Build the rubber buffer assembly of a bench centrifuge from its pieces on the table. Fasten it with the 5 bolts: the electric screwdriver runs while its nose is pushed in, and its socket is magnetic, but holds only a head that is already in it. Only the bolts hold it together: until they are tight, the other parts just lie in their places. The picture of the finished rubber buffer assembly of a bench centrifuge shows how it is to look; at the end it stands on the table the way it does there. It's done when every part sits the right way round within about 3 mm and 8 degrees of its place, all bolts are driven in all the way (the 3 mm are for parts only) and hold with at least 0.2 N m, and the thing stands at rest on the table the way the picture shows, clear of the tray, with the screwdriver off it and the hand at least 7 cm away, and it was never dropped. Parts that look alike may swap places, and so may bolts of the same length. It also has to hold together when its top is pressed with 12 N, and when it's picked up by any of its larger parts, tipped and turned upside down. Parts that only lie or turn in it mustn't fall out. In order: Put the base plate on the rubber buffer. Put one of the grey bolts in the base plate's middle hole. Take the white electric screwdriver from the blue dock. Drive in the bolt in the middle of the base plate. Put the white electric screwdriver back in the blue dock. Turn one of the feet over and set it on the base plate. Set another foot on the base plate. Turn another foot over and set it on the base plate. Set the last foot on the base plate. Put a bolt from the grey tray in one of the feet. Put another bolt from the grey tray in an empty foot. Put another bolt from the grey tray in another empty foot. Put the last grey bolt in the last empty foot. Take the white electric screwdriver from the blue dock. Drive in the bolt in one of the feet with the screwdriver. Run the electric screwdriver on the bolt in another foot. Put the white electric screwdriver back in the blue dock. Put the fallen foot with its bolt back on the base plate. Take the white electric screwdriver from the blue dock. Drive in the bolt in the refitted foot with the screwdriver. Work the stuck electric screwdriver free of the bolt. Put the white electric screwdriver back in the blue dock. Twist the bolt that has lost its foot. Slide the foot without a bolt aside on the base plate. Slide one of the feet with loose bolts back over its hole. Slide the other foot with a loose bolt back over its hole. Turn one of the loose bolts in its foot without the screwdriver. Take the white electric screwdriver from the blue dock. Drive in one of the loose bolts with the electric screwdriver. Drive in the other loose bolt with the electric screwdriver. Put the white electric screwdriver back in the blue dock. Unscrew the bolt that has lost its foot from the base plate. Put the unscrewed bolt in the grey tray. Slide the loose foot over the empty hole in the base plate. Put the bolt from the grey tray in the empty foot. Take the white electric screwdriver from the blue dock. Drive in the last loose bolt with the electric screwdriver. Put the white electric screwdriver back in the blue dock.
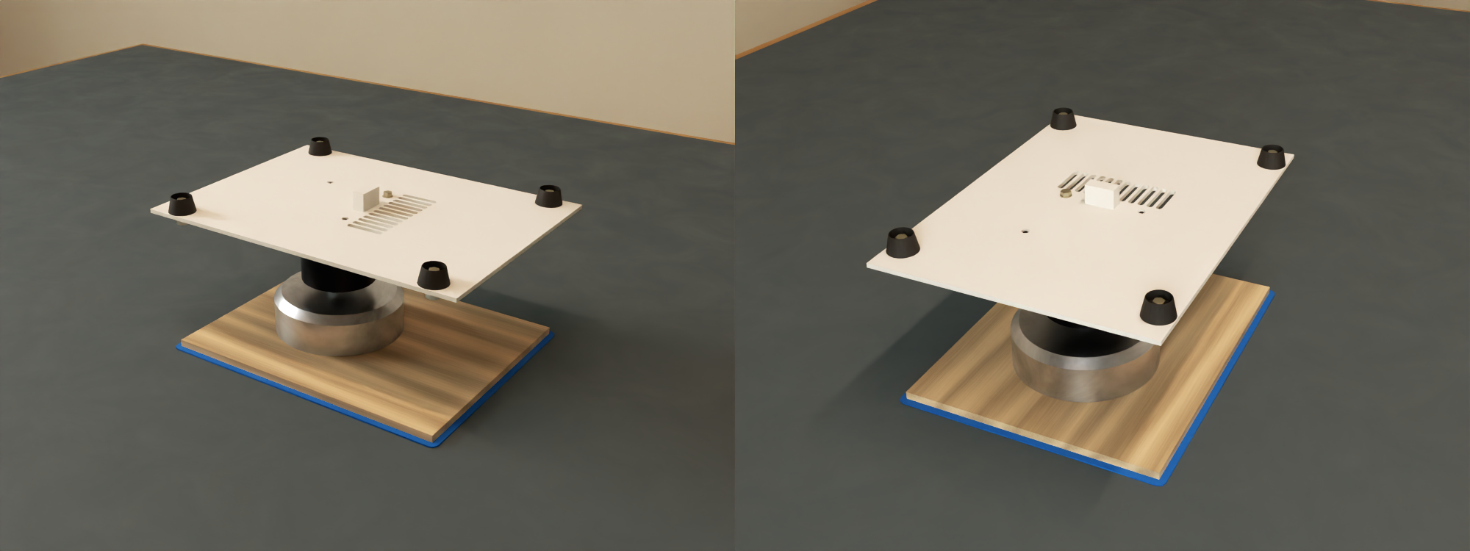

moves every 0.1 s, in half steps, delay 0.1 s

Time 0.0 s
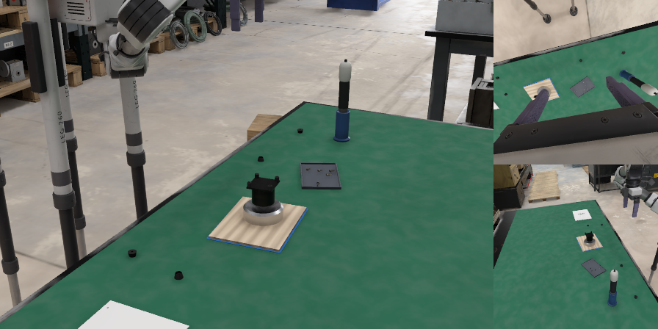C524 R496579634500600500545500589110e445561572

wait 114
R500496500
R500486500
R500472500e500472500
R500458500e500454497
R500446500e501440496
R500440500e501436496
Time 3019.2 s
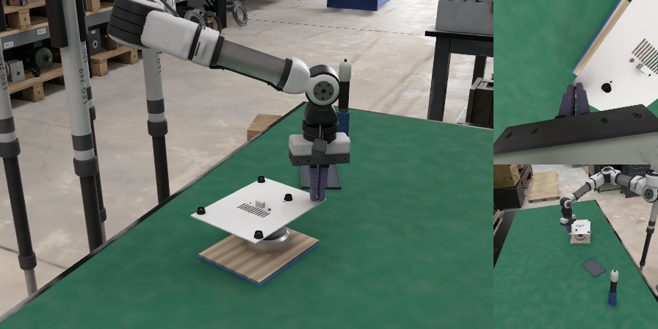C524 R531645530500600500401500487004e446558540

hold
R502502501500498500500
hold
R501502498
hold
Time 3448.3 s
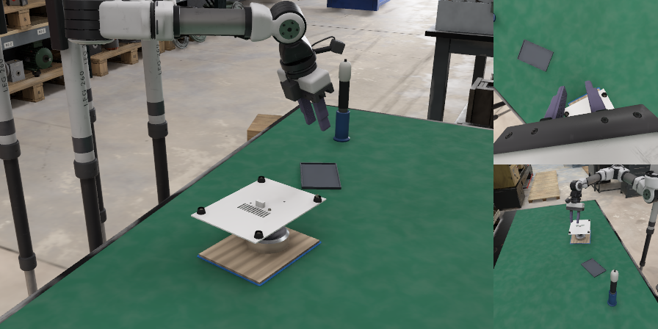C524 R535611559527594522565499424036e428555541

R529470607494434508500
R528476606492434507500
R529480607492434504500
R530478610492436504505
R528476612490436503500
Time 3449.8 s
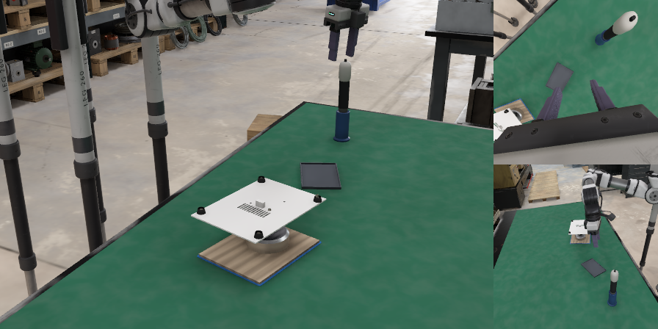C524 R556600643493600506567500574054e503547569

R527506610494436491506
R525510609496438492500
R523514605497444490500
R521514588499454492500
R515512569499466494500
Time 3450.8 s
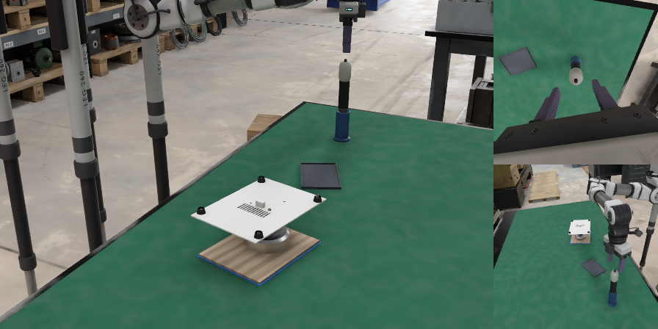C524 R564604676500600499512501599060e521550597

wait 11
R500502500
R502512501
R502526501500500500492
R502550501
R500568500
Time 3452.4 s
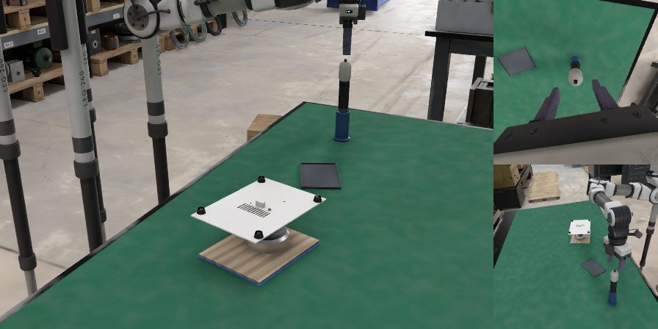C524 R564607677500600500512500599060e521552597

R500578500
R500574500
R499558502
R499540502
R499518502
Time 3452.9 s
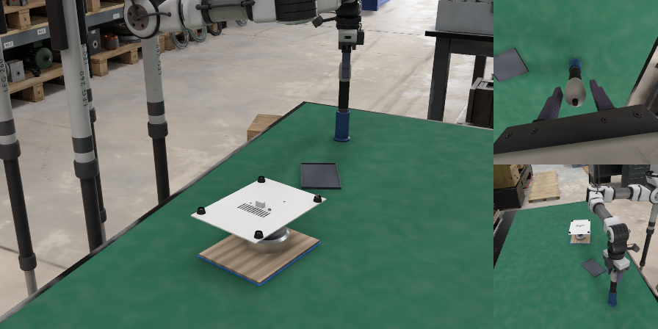C524 R564624677500600499512500599052e523560596

R500508500
hold
R501500498500500500460
R500498500500500500460
R500498500500500500460
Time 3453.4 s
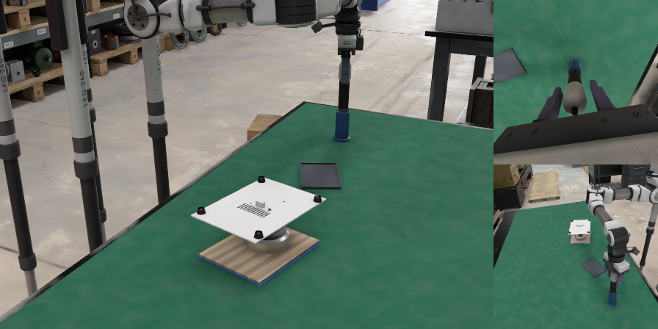C524 R564626677500600499512500599052e523561596

hold
hold
R500500500500500500461
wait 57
R500498500
R500490500
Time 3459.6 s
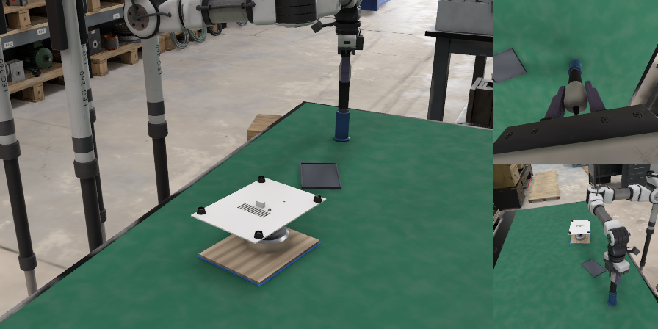C524 R563626677500600499512501599035e523560596

R500476500
R500452500
R500428500
R497408498
R494398498
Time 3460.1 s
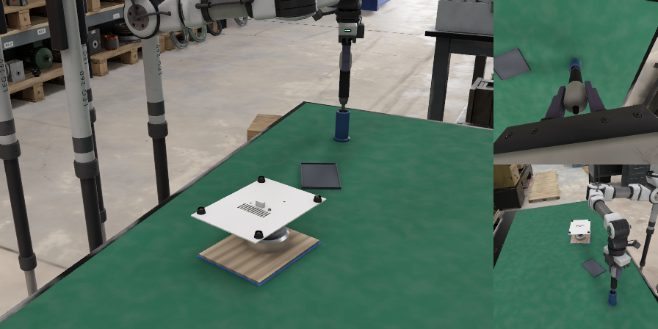C524 R563613676500600500512500599034e522554596

R494402491
R497410480
R494428455500502500500
R489446434500504500500
R482468411500506500500
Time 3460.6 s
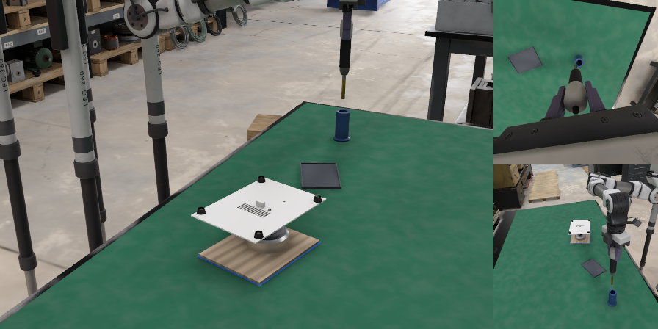C524 R562593669500600500513500599034e517545590

R478482400500508500500
R475490394500508500500
R474494392500508500500
R474494385500508500500
R475494381499508502500
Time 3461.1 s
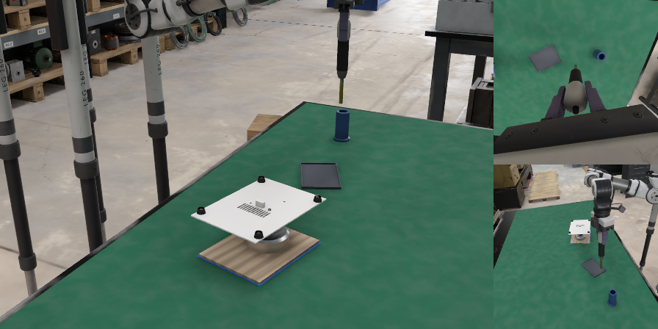C524 R556590642501600500520500598034e502545570

R474494378499508502500
R473494380499508502500
R475494381500508500500e419504438
R478494383500508500500
R478496386500510500500
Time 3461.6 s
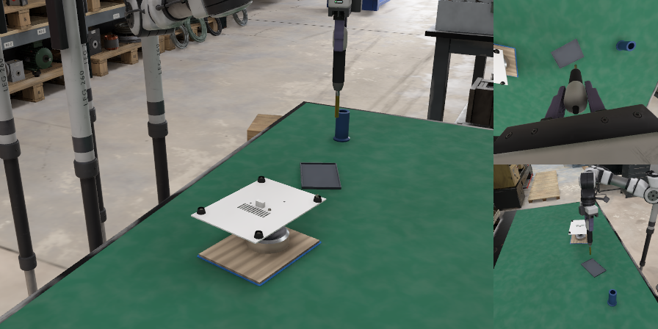C524 R550589612501600500526500596034e482546553

R477498388500510500500
R476496386500508500500
R476494386499508502500e428504473
R477494385499508502500e426478482
R477494385500508500500
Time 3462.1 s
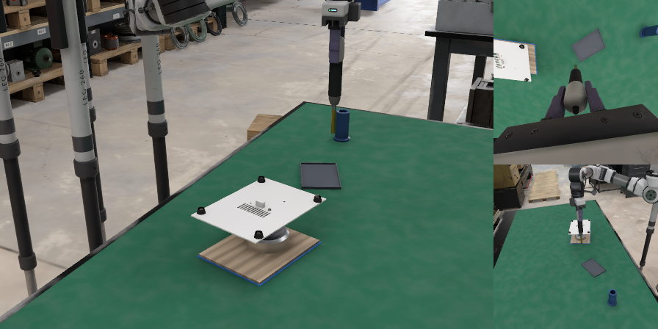C524 R544589584500600500534500594034e464548545

R478494380500508500500e437488487
R479498379500508500500
R479498382497510500500
R476502386498510499500
R474504388500508500500
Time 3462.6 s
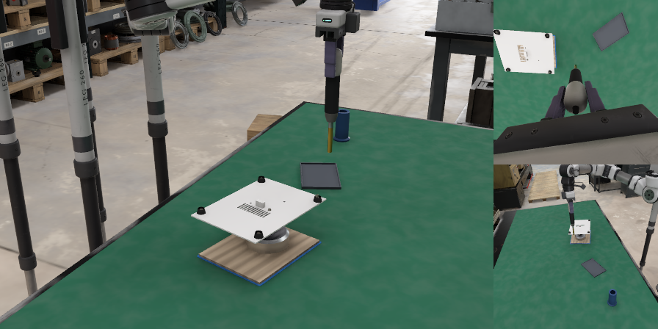C524 R539589554500600500541500591034e451548542

R473506390500506500500
R479506402499506502500
R484504415497506500500
R489500442
R492500464
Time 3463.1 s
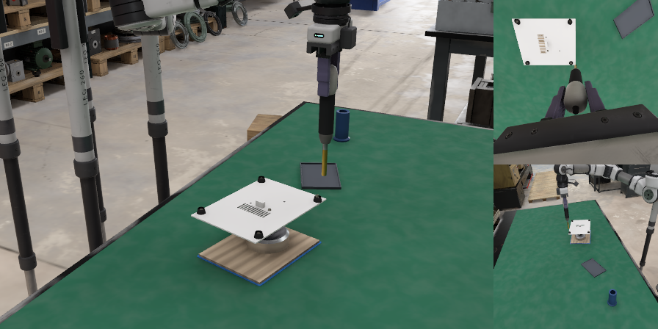C524 R534590531500600500545500589034e446550541

R495500484500500500500
hold
hold
hold
hold
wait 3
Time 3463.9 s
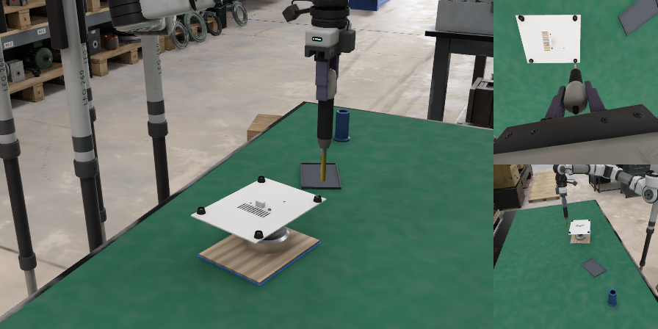C524 R533591529500600500545500589034e446550541

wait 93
R495508504
R491520506
R487532508
R487532508
R491526506
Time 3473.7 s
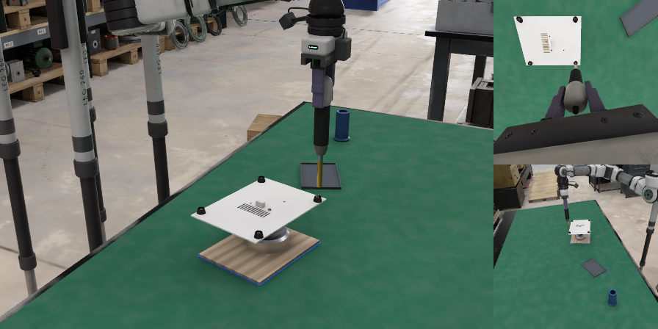C524 R531596530500600500545500589034e443553540

R495516504
hold
hold
hold
hold
hold
R500498500
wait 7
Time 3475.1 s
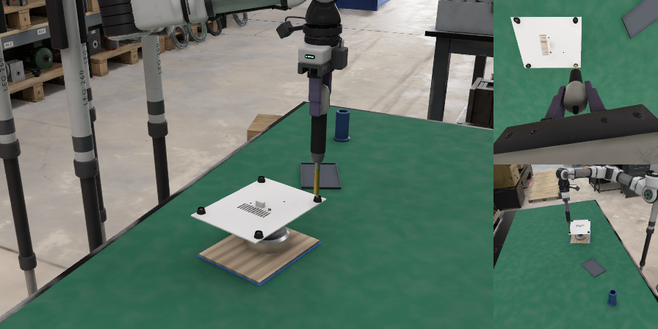C524 R531599531500600500545500589034e442554540

hold
hold
hold
hold
R502498501
R503498500
hold
R500498500
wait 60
R500498500
hold
R500500500
R500502500
hold
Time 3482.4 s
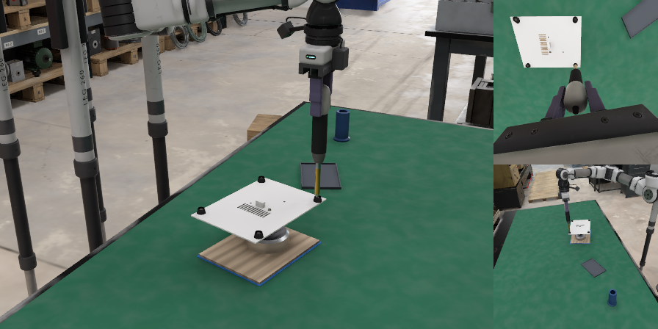C524 R531599531500600500545500589034e442555540

hold
R499498502
hold
hold
R500500500
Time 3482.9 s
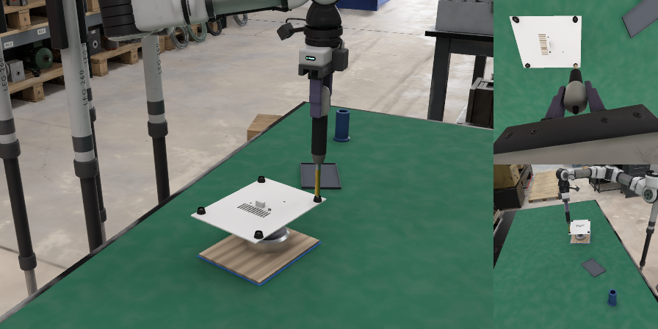C524 R531600531500600499545500589034e442555540

hold
hold
R500498503
hold
hold
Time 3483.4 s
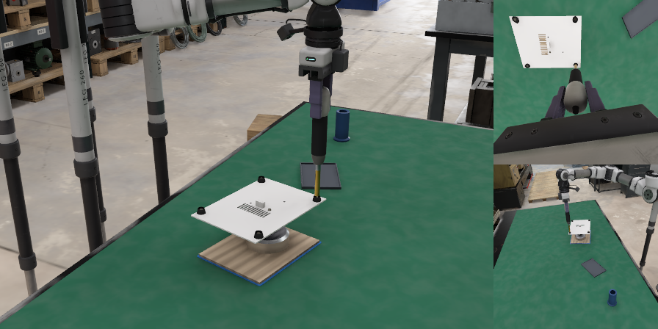C524 R531600531500600500545500589034e442555540

hold
hold
hold
hold
hold
hold
hold
hold
hold
hold
hold
hold
hold
hold
hold
hold
hold
hold
hold
hold
hold
hold
hold
hold
hold
hold
hold
hold
hold
hold
hold
hold
hold
hold
hold
hold
hold
hold
hold
hold
hold
hold
hold
hold
hold
hold
R500498497
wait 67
R501498498
hold
